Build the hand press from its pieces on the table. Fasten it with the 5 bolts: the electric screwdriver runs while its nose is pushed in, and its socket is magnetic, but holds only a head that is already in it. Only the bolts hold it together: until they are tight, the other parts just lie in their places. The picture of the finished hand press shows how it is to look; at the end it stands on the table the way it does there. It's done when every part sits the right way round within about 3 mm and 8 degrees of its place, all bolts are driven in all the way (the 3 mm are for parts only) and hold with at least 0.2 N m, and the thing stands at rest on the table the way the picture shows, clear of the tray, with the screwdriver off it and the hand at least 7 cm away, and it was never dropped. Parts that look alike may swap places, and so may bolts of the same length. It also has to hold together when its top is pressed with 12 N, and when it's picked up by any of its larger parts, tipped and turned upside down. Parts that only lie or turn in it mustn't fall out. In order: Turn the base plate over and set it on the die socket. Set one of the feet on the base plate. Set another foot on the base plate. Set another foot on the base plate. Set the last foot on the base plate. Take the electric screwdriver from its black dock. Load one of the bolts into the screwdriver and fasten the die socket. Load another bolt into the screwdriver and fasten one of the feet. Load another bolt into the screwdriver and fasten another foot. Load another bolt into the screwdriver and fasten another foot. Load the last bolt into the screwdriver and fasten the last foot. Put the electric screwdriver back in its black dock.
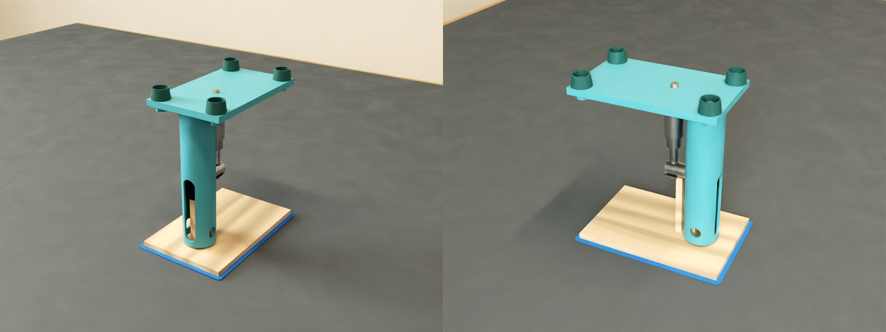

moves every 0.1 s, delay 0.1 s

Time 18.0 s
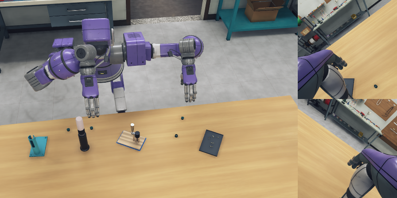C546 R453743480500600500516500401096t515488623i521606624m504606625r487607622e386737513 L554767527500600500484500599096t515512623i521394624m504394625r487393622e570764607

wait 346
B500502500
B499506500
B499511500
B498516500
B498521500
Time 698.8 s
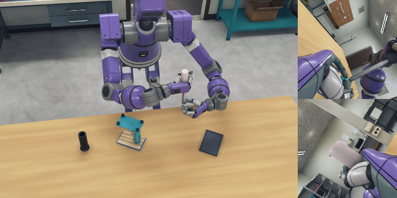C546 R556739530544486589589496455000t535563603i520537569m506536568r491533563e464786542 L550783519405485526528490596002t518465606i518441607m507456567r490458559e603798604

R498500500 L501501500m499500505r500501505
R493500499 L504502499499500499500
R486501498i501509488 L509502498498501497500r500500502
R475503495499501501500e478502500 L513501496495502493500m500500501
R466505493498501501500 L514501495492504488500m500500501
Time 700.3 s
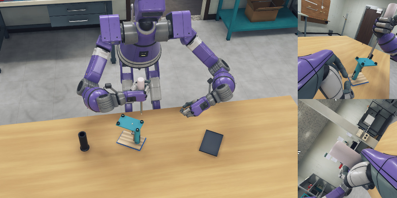C546 R505747521551493586586497449000t535563603i520537569m505536568r491533563e431788549 L551789517431564533549508587003t518466606i518441608m506457574r490460566e609784590

R458507492498500501500
R458508492498501501500m500509489
R463510493498501501500 L500500500
R471511494498501501500
R483510496
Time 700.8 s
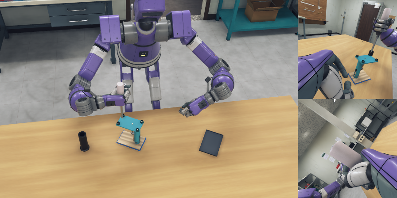C546 R484752517553496585585497447000t535563603i520537569m505536568r491533563e420786554 L551789517435569532551509585003t518466606i518441608m506457574r490460566e609784590

R492508498m501509489
R498505499
hold
hold
hold
hold
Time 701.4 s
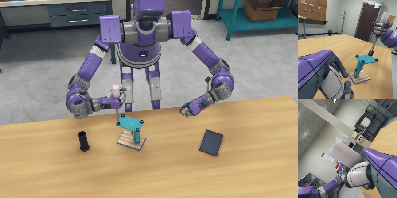C546 R481755516553497585585497447000t535563603i520537569m506536568r491533563e418786555 L551789517435569532551509585003t518466606i518441608m506457574r490460566e609784590

R500499500499500501500
hold
hold
R500500501
hold
hold
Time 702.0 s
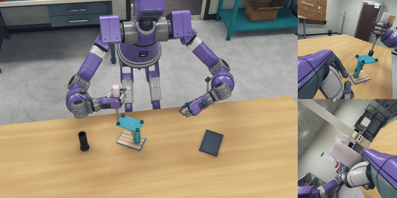C546 R481755516553497585585498447000t535563603i520537569m506536568r491533563e418786555 L551789517435569532551509585003t518466606i518441608m506457574r490460566e609784590

Rm500509489
hold
hold
hold
Rr499509492
hold
hold
hold
hold
hold
hold
hold
hold
hold
hold
hold
hold
hold
hold
hold
hold
hold
hold
Rm499509489
hold
hold
hold
hold
Rm500509490
hold
Rm501509489
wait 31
Rm500509489
hold
hold
hold
hold
hold
hold
hold
hold
hold
R500500500
R500501500
R501503500
R501505500
R500504500
R500503501
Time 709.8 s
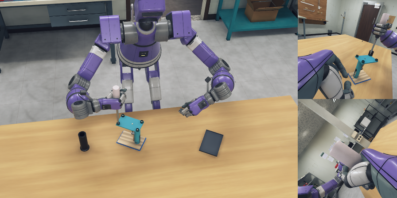C546 R481756516553497585585498447000t535563603i520537569m505536568r491533563e418787555 L551789517435569532551509585003t518466606i518441608m506457574r490460566e609784590

hold
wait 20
Rr500509492
hold
R500500500
R501502500
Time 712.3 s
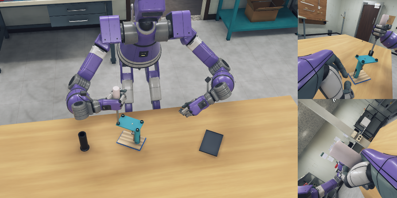C546 R481757516553497585585498447000t535563603i520537569m505536568r491533563e418787555 L551789517435569532551509585003t518466606i518441608m506457574r490460566e609784590

R501502500
R500501500
hold
R499500501r499509492
R499501501
hold
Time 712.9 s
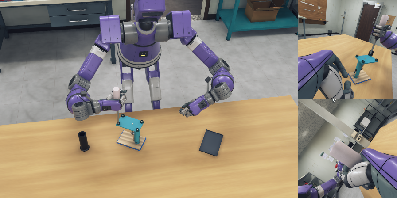C546 R481758516553497585585498447000t535563603i520537569m505536568r491533563e418788556 L551789517435569532551509585003t518466606i518441608m506457574r490460566e609784590

R500502500
hold
hold
hold
hold
hold
hold
hold
hold
hold
Rr499509492
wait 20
Rr498509492
hold
hold
hold
Rr499509492
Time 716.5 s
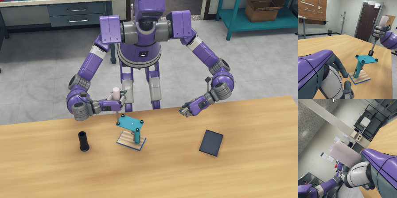C546 R481759516553497585585498447000t535563603i520537569m505536568r491533563e418788556 L551789517435569532551509585003t518466606i518441608m506457574r490460566e609784590

Rr500509492
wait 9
R500500500
hold
R500501500
R501501501
R501501501
R500501501
R500502501
hold
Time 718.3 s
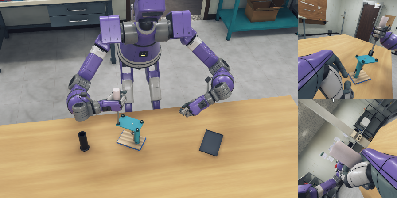C546 R481760516553497585585497447000t535563603i520537569m505536568r491533563e418788556 L551789517435569532551509585003t518466606i518441608m506457574r490460566e609784590

R501503500
hold
R500502500501500500500
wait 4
Rm500510490
hold
hold
hold
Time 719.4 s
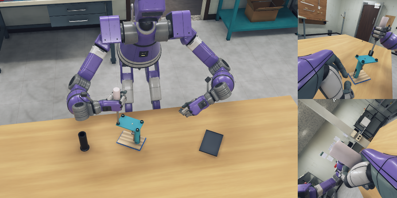C546 R481760516553498585585497447000t535563603i520537569m505536568r491533563e418788556 L551789517435569532551509585003t518466606i518441608m506457574r490460566e609784590

hold
Rm500509489
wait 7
R500502499
R500503499
R500504499
hold
hold
R500503499
R500503500
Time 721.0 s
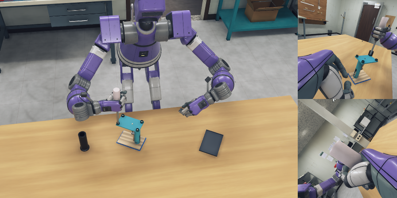C546 R481760516553498585585498447000t535563603i520537569m505536568r491533563e418788556 L551789517435569532551509585003t518466606i518441608m506457574r490460566e609784590

hold
R500503500
hold
R501503499
hold
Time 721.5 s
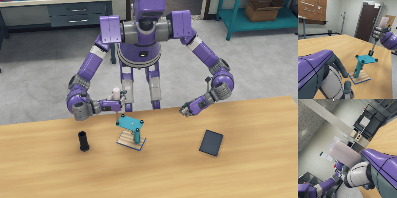C546 R481761517553499585585498447000t535563603i520537569m505536568r491533563e418788557 L551789517435569532551509585003t518466606i518441608m506457574r490460566e609784590

R501503498
hold
R500504499
hold
R499503499
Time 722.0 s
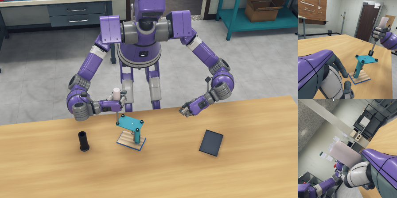C546 R481761516553499585585498447000t535563603i520537569m506536568r491533563e418788556 L551789517435569532551509585003t518466606i518441608m506457574r490460566e609784590

R499503499
hold
hold
R501504498
Rr498509492
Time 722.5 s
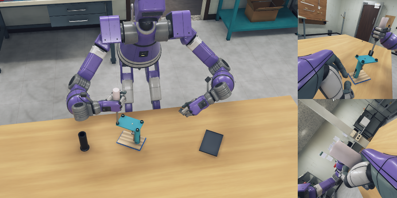C546 R481761516553499585585498447000t535563603i520537569m506536568r491533563e418788556 L551789517435569532551509585003t518466606i518441608m506457574r490460566e609784590

R500500500499500500500
hold
Rr499509492
hold
hold
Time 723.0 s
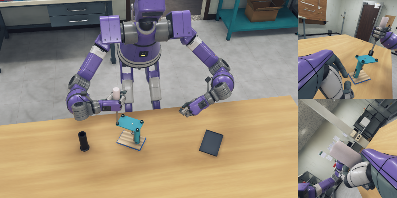C546 R481760516553500585585497447000t535563603i520537569m505536568r490533563e418788556 L551789517435569532551509585003t518466606i518441608m506457574r490460566e609784590

R500502499501500500500
hold
hold
hold
Rm500509488r500509492
Ri501509487
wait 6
Rr499509492
Rm500509489
hold
Ri502509488
hold
hold
hold
hold
R500501499
R500500499i501509488
R500499500
R500496500
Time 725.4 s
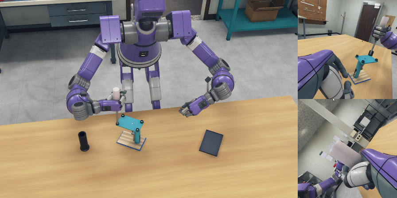C546 R481760516553500585585498447000t535563603i520537569m505536568r491533563e418788556 L551789517435569532551509585003t518466606i518441608m506457574r490460566e609784590

R500493500
R500491500
R500491500500500500500
R499492500
R499493500
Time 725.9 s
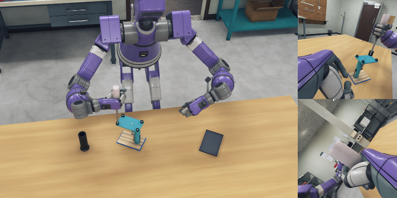C546 R481757516553499585585498447000t535563603i520537569m505536568r491533563e418787555 L551789517435569532551509585003t518466606i518441608m506457574r490460566e609784590

R500494500
hold
Rm500510490
hold
hold
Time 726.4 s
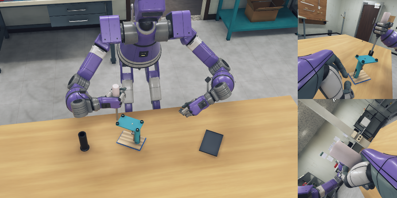C546 R480755516553499585585498447000t535563603i520537569m505536568r491533563e418786555 L551789517435569532551509585003t518466606i518441608m506457574r490460566e609784590

R500499500
hold
hold
hold
Rm500509489
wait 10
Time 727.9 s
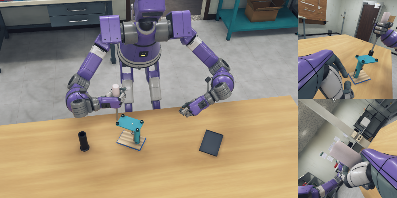C546 R480755516553499585585498447000t535563603i520537569m505536568r491533563e418786555 L551789517435569532551509585003t518466606i518441608m506457574r490460566e609784590

hold
hold
hold
hold
hold
hold
hold
Ri501509488
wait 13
Rr499509493
hold
hold
hold
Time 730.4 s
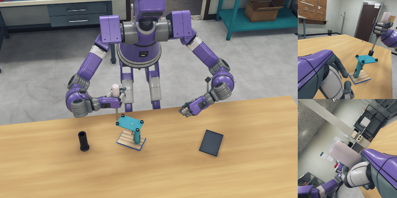C546 R480755516553499585585498447000t535564603i520537569m505536568r490533563e418786555 L551789517435569532551509585003t518466606i518441608m506457574r490460566e609784590

hold
hold
Rr499509492
hold
hold
hold
hold
hold
Ri502509488
hold
hold
hold
Rm501509489
hold
hold
Ri501509488
hold
hold
Rm500509489
hold
Rr500509492
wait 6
R500500501
R500502500m500509488
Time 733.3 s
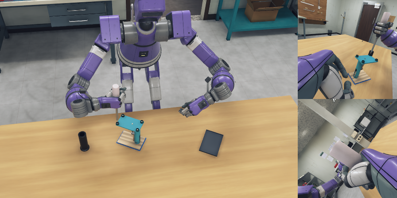C546 R480755516553499585585498447000t535564603i520537569m506536568r491533563e418786555 L551789517435569532551509585003t518466606i518441608m506457574r490460566e609784590

R500503500
R500504500
R500505500
R500504500r499508492
R500503500
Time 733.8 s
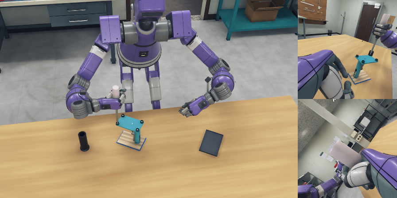C546 R480757516553499585585498447000t535564603i520537569m506536568r491533563e418787555 L551789517435569532551509585003t518466606i518441608m506457574r490460566e609784590

Rm499509489
hold
hold
Rm500509489
Rr499509492
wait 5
Rm501509490
hold
hold
hold
hold
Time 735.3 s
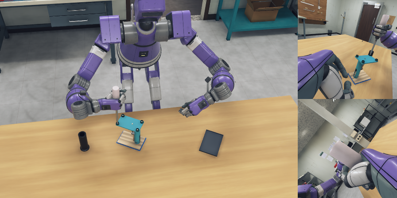C546 R480758516553499585585498447000t535564603i520537569m506536568r491533562e418787555 L551789517435569532551509585003t518466606i518441608m506457574r490460566e609784590

hold
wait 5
Rr500509493
hold
R500501501
R501502501m500509489
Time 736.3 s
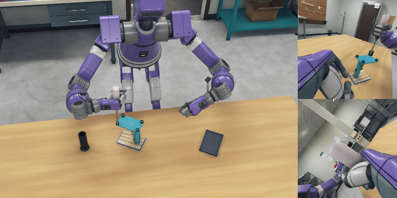C546 R480758516553499585585498447000t535564603i520537569m506536568r491533563e418787555 L551789517435569532551509585003t518466606i518441608m506457574r490460566e609784590

R501502500
R502501500r499509492
hold
R501502500
R501503500m499509489
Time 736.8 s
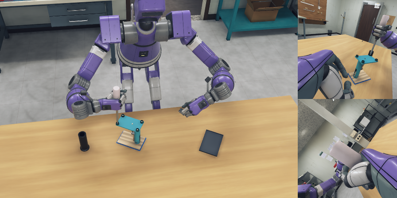C546 R481758516553499585584498447000t535564603i520537569m506536568r491533563e418787556 L551789517435569532551509585003t518466606i518441608m506457574r490460566e609784590

R501503500
R500499500
hold
hold
hold
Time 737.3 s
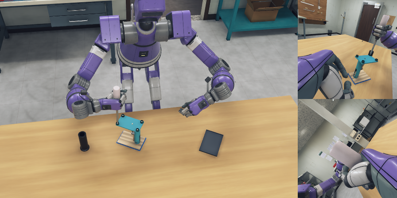C546 R481758516554499584584498446000t535564603i520537569m505536568r491533563e418787556 L551789517435569532551509585003t518466606i518441608m506457574r490460566e609784590

hold
Rm500509489
hold
hold
hold
Rm501509489
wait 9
Rm500509490
Rr499509493
hold
hold
hold
hold
R500499500m499509489
R499498499r499509492
R498498499
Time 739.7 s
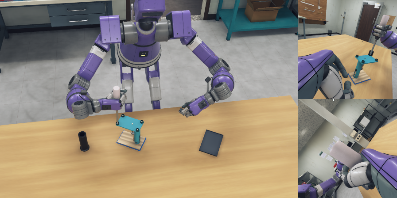C546 R481758516553499585585498447000t535564603i520537569m505536568r491533563e418787556 L551789517435569532551509585003t518466606i518441608m506457574r490460566e609784590

Rm500509489
hold
hold
R500499500
hold
hold
hold
Rm501509489
hold
hold
hold
hold
hold
Rm500509489
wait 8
Rr499508491
R500500500
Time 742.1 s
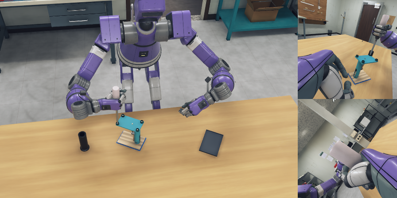C546 R480758516553499585585498447000t535564603i520537569m506536568r491533563e418787556 L551789517435569532551509585003t518466606i518441608m506457574r490460566e609784590

R499502499
hold
R501501500
hold
R502501501r500509492
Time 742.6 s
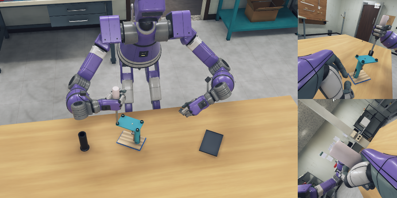C546 R480758516553499585585498447000t535564603i520537569m506536568r490532562e418787555 L551789517435569532551509585003t518466606i518441608m506457574r490460566e609784590

hold
R502501500
R501502500
R501503500
R500503500r499509493
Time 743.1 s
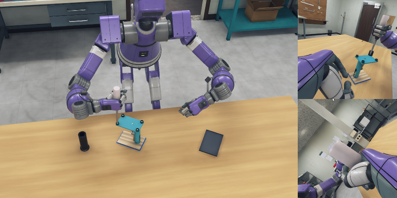C546 R481759516553500585584498447000t535564603i520537569m506536568r491532562e418787556 L551789517435569532551509585003t518466606i518441608m506457574r490460566e609784590

R500499500500500500500
hold
Rm499509489
R500500500
hold
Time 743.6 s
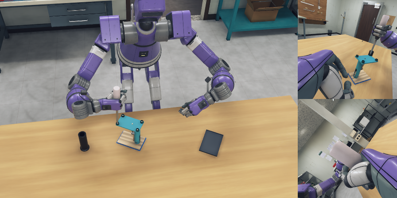C546 R481758516554500584584498446000t535564603i520537569m505536568r491533563e418787556 L551789517435569532551509585003t518466606i518441608m506457574r490460566e609784590

Rm500509489
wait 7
R500500500501500499500
R501499500
R501497500m501509489
R501495500
R500494500501500498500r499509492
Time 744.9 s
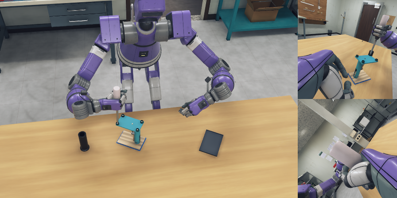C546 R481758516554499584584498446000t535564603i520537569m505536568r491533563e418787556 L551789517435569532551509585003t518466606i518441608m506457574r490460566e609784590

R500494500
R500495500m500509489
R500496501
R499497501
hold
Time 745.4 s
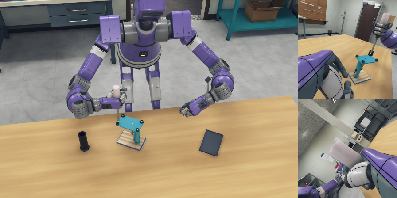C546 R481756516554497584584497446000t535564603i520537569m506536568r491533563e419787555 L551789517435569532551509585003t518466606i518441608m506457574r490460566e609784590

R500499500
hold
hold
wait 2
Ri502509488
hold
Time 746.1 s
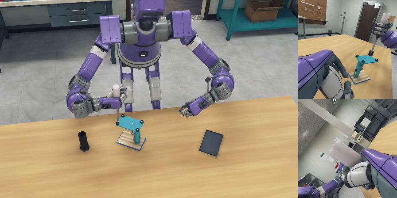C546 R481755516554497584584497446000t535564603i520537569m506536568r491533563e418787555 L551789517435569532551509585003t518466606i518441608m506457574r490460566e609784590

hold
hold
hold
Ri501509488
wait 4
Rm499509489
hold
hold
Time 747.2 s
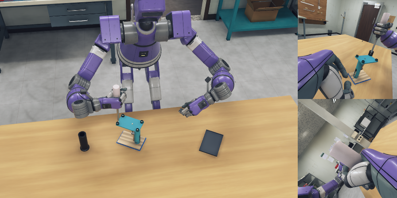C546 R481755516554497584584497446000t535564603i520537569m505536568r491533563e419787555 L551789517435569532551509585003t518466606i518441608m506457574r490460566e609784590

Rm500509489
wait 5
Rm501509489
R499500500
R499501499
R498503499
R497504499
R497504499m500509489
R499503499
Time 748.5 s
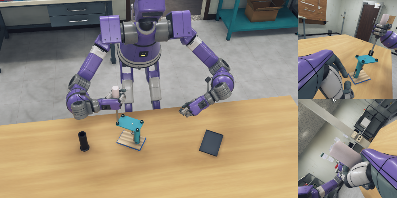C546 R480757516554497584584497446000t535564603i520537569m506536568r491533563e418787555 L551789517435569532551509585003t518466606i518441608m506457574r490460566e609784590

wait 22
Rm499509489
hold
R500501501
R500502501m500509489
hold
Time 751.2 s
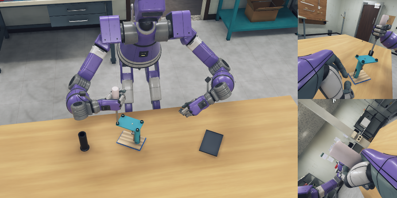C546 R480758516554497584584497446000t535564603i520537569m505536568r491533563e419788556 L551789517435569532551509585003t518466606i518441608m506457574r490460566e609784590

R501501500r500509492
hold
R502500500
R501501500
R501502500
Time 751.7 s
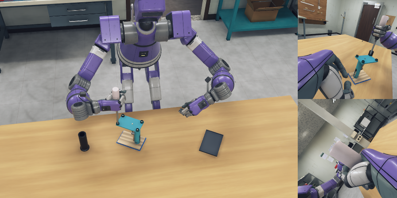C546 R480758516554497584584497446000t535564603i520537569m505536568r491533563e419788556 L551789517435569532551509585003t518466606i518441608m506457574r490460566e609784590

Rm501509489
R500501501r499509492
hold
hold
R500499500
